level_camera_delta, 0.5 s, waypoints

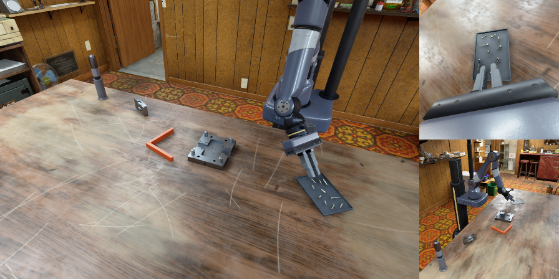R 332 525 536, 34 69 -64, -89 1 -46, 11. Base. Camera 1318, 1 60 80, 100 -2 0

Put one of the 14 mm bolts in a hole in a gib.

R501505499499499500500
